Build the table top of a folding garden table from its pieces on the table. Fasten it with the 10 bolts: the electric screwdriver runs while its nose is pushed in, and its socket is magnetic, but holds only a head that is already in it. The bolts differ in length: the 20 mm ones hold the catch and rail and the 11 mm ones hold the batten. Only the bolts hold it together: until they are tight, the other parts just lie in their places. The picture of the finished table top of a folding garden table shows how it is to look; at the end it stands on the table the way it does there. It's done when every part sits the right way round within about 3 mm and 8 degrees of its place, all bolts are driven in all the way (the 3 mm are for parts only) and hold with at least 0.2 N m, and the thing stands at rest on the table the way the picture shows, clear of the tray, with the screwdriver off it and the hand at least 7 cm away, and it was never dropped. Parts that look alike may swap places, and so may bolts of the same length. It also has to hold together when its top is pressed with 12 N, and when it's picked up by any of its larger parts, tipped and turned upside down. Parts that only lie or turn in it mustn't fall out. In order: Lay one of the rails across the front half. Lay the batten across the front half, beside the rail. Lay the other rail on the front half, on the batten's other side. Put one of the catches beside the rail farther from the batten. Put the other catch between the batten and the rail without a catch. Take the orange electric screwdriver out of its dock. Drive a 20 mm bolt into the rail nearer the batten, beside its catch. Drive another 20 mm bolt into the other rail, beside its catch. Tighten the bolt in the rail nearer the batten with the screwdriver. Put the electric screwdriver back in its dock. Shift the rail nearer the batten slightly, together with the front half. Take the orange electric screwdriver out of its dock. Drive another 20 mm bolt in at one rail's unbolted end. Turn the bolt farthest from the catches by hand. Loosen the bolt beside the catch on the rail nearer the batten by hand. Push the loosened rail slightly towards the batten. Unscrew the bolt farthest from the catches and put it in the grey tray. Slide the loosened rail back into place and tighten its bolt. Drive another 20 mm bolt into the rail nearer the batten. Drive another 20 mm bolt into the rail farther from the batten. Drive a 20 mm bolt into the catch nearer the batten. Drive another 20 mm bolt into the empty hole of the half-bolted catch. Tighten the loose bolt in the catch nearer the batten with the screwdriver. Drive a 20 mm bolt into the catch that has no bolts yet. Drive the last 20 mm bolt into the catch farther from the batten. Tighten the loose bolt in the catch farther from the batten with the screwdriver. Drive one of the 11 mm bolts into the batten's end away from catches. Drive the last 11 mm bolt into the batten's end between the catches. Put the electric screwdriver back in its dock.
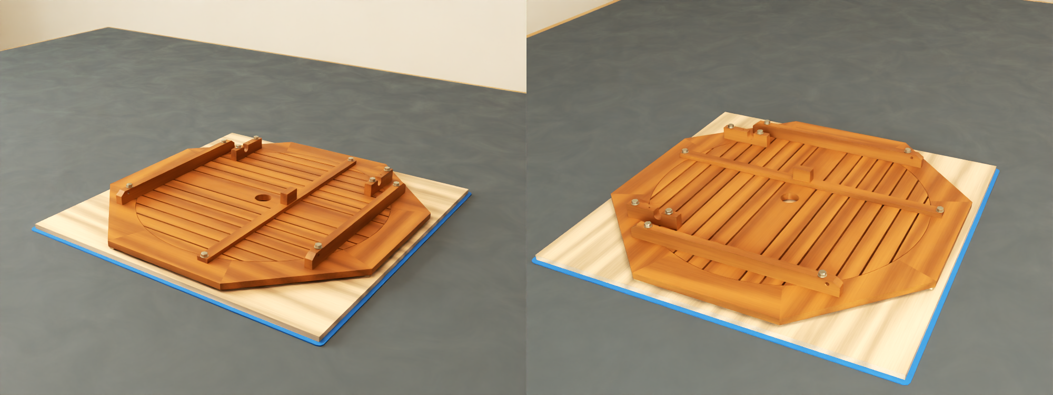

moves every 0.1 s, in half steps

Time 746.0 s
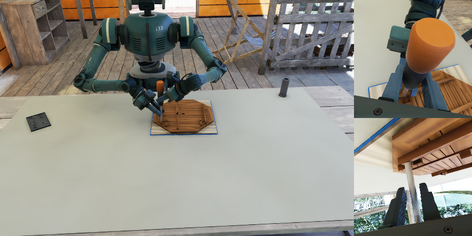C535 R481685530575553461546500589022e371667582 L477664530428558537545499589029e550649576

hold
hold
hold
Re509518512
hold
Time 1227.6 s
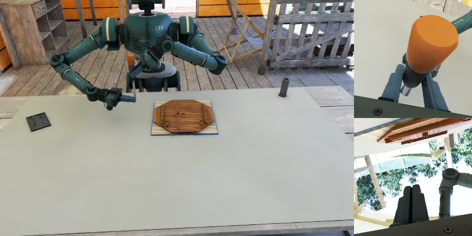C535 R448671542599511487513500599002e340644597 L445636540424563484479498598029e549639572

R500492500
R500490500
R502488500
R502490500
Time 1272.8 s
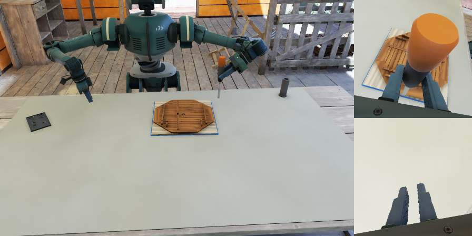C535 R387681559516598515470490595016e330631609 L551642546421561492489499599029e591633622

R593494514504510502500 L587496524502486500500
R593494514504510502500 L581496522500488500500
R594494512504510504500 L573494519500490500500
R594494510502510506500 L555496515500492500500
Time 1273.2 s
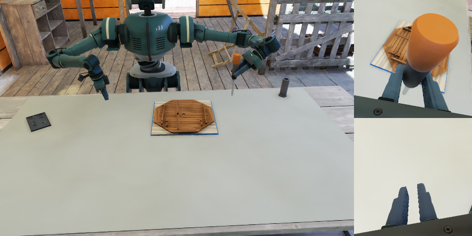C535 R408680562514598517477486596016e338638595 L569641550422561485480498598029e593626630

R594494508500510506500 L536498510
R594496510500510506500 L516498505500498500500
R594500510500510506500e571516433
R594502510498508506500e571496433
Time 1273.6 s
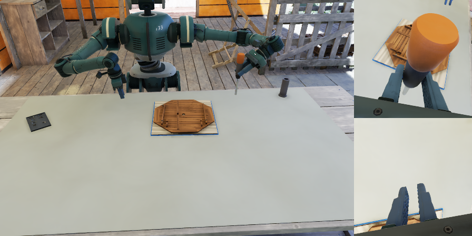C535 R429679564510598516485486598016e352643580 L572641551422561484479498598029e593624632

R594502510496508508500
R594502510496510508500e581482438
R592506510494510506500
R592506510492510506500
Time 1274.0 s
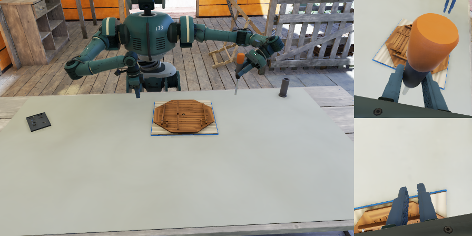C535 R449680567505599511493489599016e370641567 L572641551422561484479498598029e593624632

R594506512492510506500e598496463
R594508510492510506500e598474465
R592514508490510506500
R580522506490510506500
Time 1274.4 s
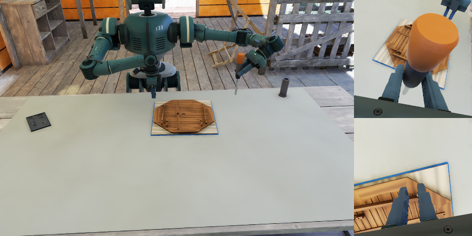C535 R469683569500600504501496600016e392638560 L572641551422561484479498598029e593624632

R564530507490508504500
R540532506494506500500
R520530503496504500500
R506522500
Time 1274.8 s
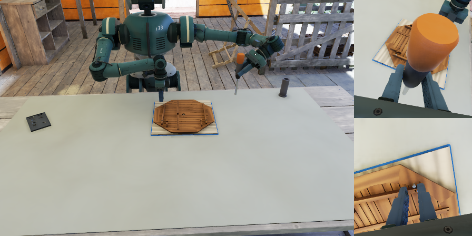C535 R477689569499600500505501600016e403640560 L572641551422561484479498598029e593624632

R502514500
hold
hold
hold
R500500500
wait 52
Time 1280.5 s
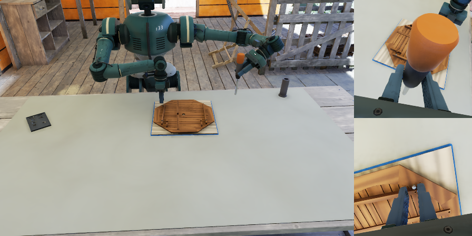C535 R477691569499600499505501600016e403641560 L572641551422561484479498598029e593624632

R500500500500500500495
R500502500500502500500
R500506500500506498500
R498510502500510498500
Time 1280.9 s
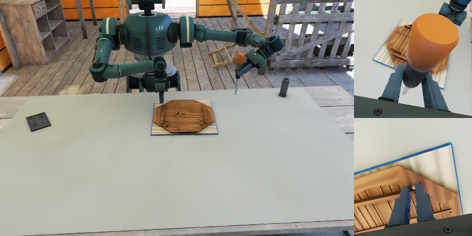C535 R477692569500600500508500600011e403641560 L572641551422561484479498598029e593624632

R498514502500512500500
R498514502500512500500
R500512502500512500500
R498508502500510500500
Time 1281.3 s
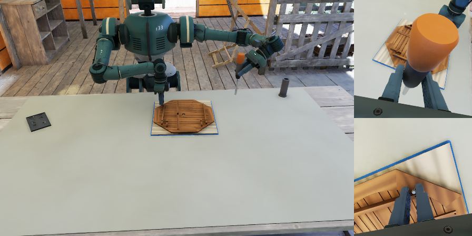C535 R477694570499600500517500599011e402643561 L572641551422561484479498598029e593624632

R500506500
hold
R500500500
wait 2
Re498484494
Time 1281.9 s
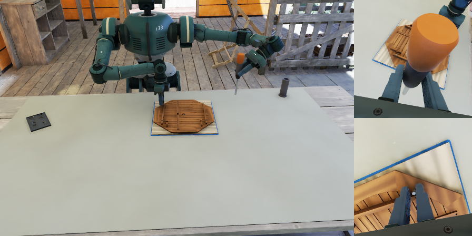C535 R477695570500600500518500598011e402644561 L572641551422561484479498598029e593624632

hold
hold
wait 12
R500502500
R500504500500502500500
